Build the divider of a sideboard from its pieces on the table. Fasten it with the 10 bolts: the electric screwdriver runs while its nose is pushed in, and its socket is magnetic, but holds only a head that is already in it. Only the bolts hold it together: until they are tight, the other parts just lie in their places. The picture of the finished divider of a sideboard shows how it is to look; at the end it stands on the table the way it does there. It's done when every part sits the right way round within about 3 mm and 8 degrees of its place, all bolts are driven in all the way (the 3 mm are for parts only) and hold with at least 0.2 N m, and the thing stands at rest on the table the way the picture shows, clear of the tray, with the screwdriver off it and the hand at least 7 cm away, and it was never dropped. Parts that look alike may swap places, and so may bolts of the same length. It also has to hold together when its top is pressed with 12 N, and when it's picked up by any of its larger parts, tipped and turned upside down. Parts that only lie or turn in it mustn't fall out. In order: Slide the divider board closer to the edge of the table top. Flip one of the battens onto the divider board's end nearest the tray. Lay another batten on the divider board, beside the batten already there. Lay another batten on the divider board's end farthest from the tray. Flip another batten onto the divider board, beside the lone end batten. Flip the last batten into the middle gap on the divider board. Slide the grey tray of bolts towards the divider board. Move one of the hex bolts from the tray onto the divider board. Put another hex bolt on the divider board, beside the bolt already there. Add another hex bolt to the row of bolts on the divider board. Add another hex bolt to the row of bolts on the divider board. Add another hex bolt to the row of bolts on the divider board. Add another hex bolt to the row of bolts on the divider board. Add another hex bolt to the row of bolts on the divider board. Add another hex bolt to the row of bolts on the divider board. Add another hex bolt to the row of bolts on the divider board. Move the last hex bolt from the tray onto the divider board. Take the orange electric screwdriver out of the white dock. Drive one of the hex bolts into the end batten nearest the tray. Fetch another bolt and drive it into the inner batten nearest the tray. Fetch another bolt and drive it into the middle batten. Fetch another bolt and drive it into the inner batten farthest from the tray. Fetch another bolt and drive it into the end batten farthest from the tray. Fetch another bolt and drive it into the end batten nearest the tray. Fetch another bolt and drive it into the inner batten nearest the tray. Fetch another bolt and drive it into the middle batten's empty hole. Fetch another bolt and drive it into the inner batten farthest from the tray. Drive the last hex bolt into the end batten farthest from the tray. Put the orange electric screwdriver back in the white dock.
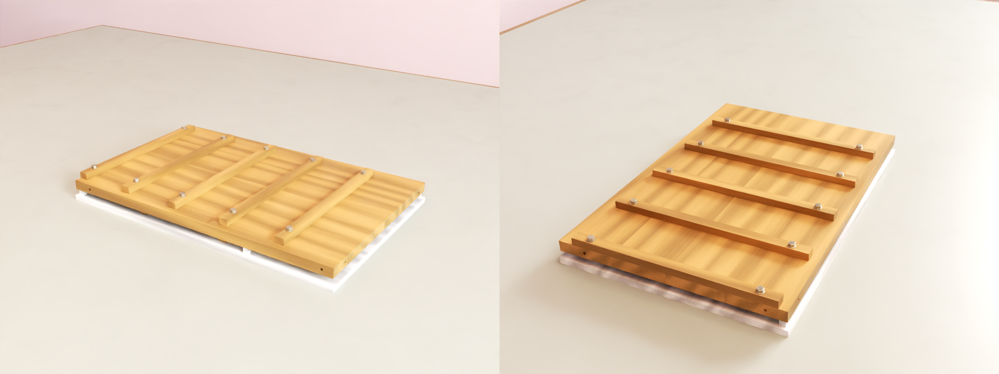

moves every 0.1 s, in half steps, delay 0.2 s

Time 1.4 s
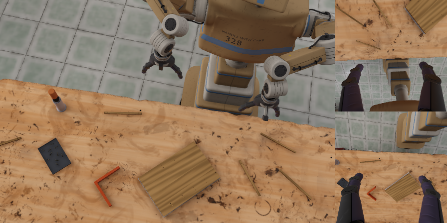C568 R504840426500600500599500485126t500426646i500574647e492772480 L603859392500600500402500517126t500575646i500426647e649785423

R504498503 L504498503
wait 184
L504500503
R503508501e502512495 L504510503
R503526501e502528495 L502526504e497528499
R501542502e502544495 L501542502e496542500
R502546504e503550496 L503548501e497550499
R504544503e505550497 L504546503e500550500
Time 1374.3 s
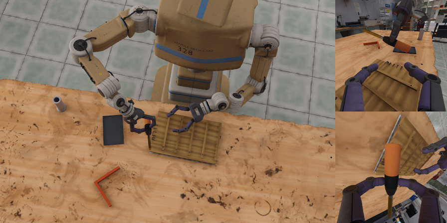C568 R490908390554580474584453528023t500480630i500520630e422844455 L516912400409526467466502594059t500539646i500462646e620920454

R492502511495490512500 L493502508499502498500
R479510520488474526500 L480508514500502496500
R468514525484462535500e505474497 L472510516502502495500
R463514528484460535500 L471510517503502496500
R463514528487460536500 L472510516503502496500
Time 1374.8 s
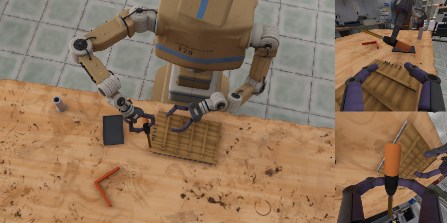C568 R487910392549584475585462537023t500480630i500520630e422843455 L514913401409527467467502594059t500539646i500462646e618920454

R467514528490460534500 L472510516501502497500
R469516527491458536500 L472510516500502496500
R471516526493458535500 L476510519502502495500
R466518531495458534500 L476508519503502496500
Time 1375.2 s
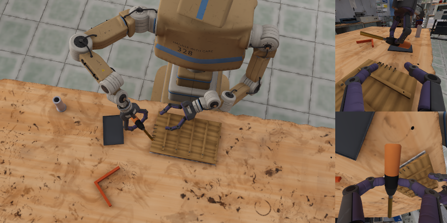C568 R478914398533592478575489565023t500480630i500520630e423838456 L507916404410530469468502595059t500539646i500462646e613921455

R464518531498458532500e510484493 L471510519503502496500
R462522531501458533500 L472512516500502496500
R460526527501458533500 L476512514500502496500
R470526524503464528500 L485512510
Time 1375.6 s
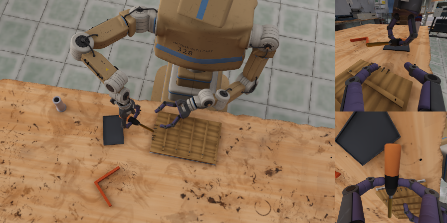C568 R470919404516597482551508586023t500480630i500520630e425835455 L501919408410534471470501595059t500539646i500462646e608921456

R480526519502472521500 L491512509502500499500
R495522512502484513500 L498510505
R507520505501492506500 L500506504
R510514502500496504500 L502502504
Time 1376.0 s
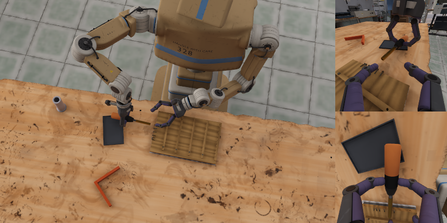C568 R462926409500599485524514596023t500480630i500520630e427835452 L496922410411536472471501596059t500539646i500462646e606921457

R508506503 L504502503
R505500502
L503498501
hold
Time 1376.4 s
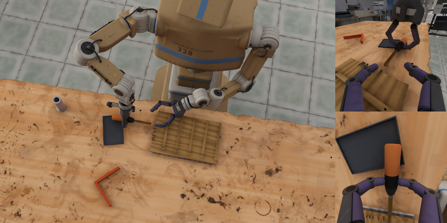C568 R463930409497599486519514597023t500480630i500520630e429837449 L496924410411536472471501596059t500539646i500462646e606921458

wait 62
Rt500513491
hold
R505496502 L502500504
R509498500 L502504508500502500500
R511498499 L503506510
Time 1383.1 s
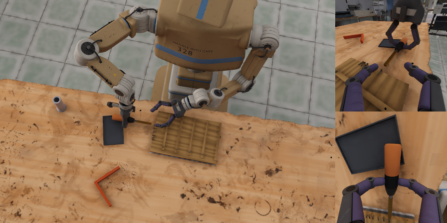C568 R464930409497599486519514597023t500480630i500520630e429837449 L496924410411536472471501596059t500539646i500462646e606921458

R513496498 L505508509500502500500
R513494498501500502500 L504508507
R511496499 L502506504
L501502502
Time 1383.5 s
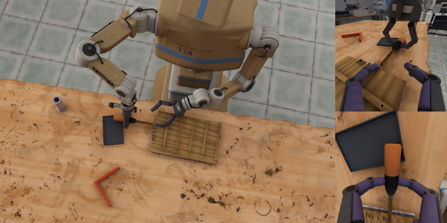C568 R466931409497599486519514597023t500480630i500520630e430837448 L497926412411536474472501596059t500539646i500462646e607921459

R503496501 L502500504
R503494501
Rt500513492
hold
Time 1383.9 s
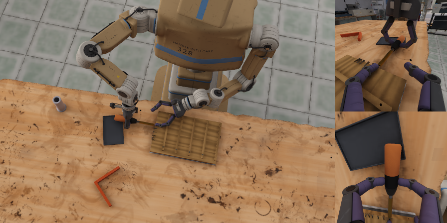C568 R466931409496599486519514597023t500480630i500520630e431837447 L497927412411536474472501596059t500539646i500462646e607922459

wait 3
L503500501
L503502501
L503504501
L501506502
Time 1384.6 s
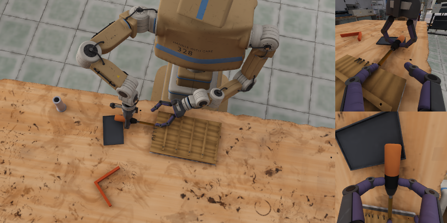C568 R467931408496599486519514597023t500480630i500520630e432837447 L497927412411536474472501596059t500539646i500462646e607922459

L501506502
hold
hold
hold
Li500499501
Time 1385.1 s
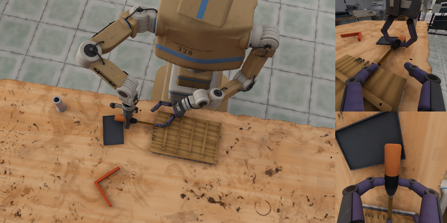C568 R467931409496599486519514597023t500480630i500520630e432837447 L497928412410536473472502596059t500539646i500462646e607922460

hold
Le491496513
hold
hold
hold
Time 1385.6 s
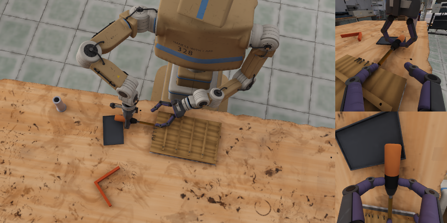C568 R467930408496599486519514597023t500480630i500520630e432837447 L497928412410536473472502596060t500539646i500462647e607921461

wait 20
R503496501
R505494502
R507494501
hold
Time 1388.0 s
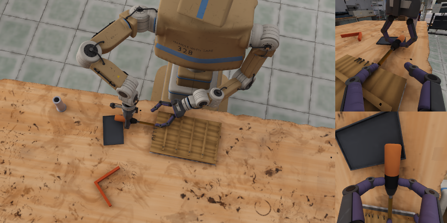C568 R467931408496599486519514597023t500480630i500520630e432837446 L497928412410536473472502596060t500539646i500462647e606921462

R504494500
hold
R506496499
Li500499501
hold
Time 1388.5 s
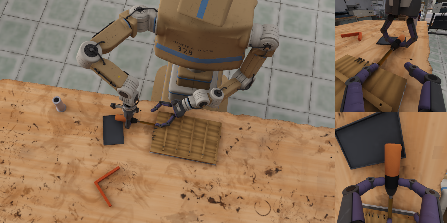C568 R467930408496599486519514597023t500481630i500520630e432837446 L497928412410536473472502596060t500539646i500462647e606921462

hold
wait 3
Li500501500
hold
hold
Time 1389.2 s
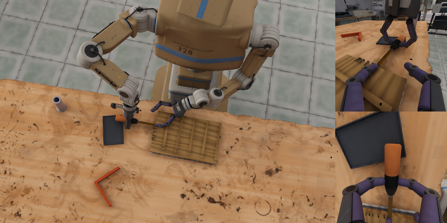C568 R468930408496599486519514597023t500480630i500520630e432837446 L497928412410536473472502596061t500539646i500461647e606921462

hold
hold
Li500501500
hold
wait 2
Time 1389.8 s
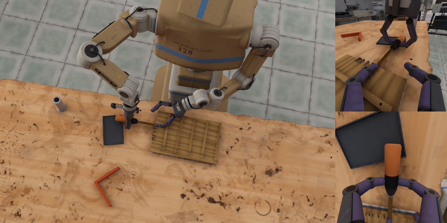C568 R468930408496599486519514597023t500480630i500520630e432837446 L497928412410536473472502596060t500539646i500462647e606921462

hold
Li500501500
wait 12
R507496501
R512496501
hold
R512494501 L504504503
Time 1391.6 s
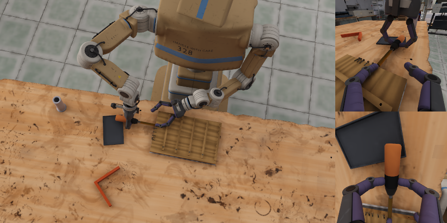C568 R468931408496599486519514597023t500480630i500520630e433837446 L497928412410536473472502596060t500539646i500462646e606921461

hold
R505496502t500515492i500478488
R504496503
R502496504t500514492i500479488
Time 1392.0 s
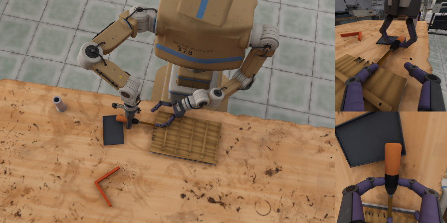C568 R469930408496599486519514597023t500480630i500520630e433837445 L497928412410536473472502596059t500539646i500462646e606921462

R497494504i500480489
Rt500513492i500481489
R497496504i500482490 Li500500501
Rt500512493
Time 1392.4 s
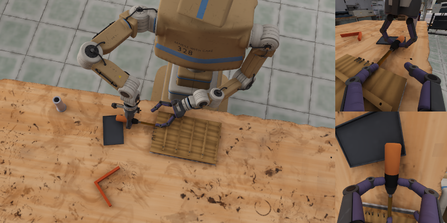C568 R468930408496599486519514597023t500480631i500520630e433837445 L497928412410536473472502596059t500539646i500463646e606921462

Ri500483491
hold
Li500499500
hold
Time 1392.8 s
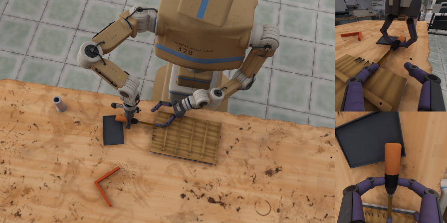C568 R468930408496599486519514597023t500480631i500520630e432837446 L497928412410536473472502596059t500539646i500463647e606921462

hold
hold
Ri500484491 Li500499500
hold
Ri500484492
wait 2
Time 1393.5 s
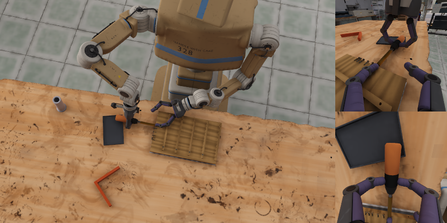C568 R468930408496599486519514597023t500480631i500520630e432837446 L497928412410536473472502596059t500539646i500463647e606921462

Rt500511493 Li500498500
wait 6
Rt500510494
L503500501
L503498501
hold
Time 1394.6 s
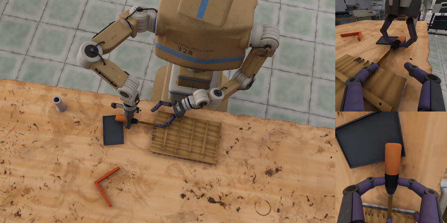C568 R468930408496599486519514597023t500481631i500520631e432837446 L497928412410536473472502596060t500539646i500462646e606921462

L503496501
L502492504
L501490502
Ri500484492 L501490502
R501496502 L501490502i500501500
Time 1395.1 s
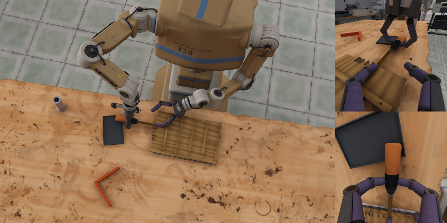C568 R468930408496599486519514597023t500481631i500520631e432837446 L497927412411536474472501596060t500539646i500461647e606921461

R498496501 L500490500
R495496503 L501490497
R490496503 L503490496
R488496504 L503492496
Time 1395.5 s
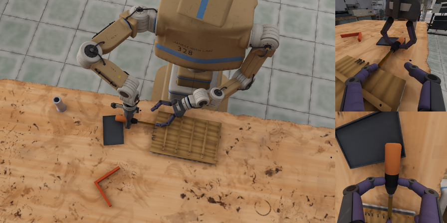C568 R467930408496599486519514597023t500481631i500520631e432837446 L497926412411536474472501596060t500539646i500461647e606921461

R488496504i500485492 L503496496
R490496503
R495494503 L502498499
R499494503
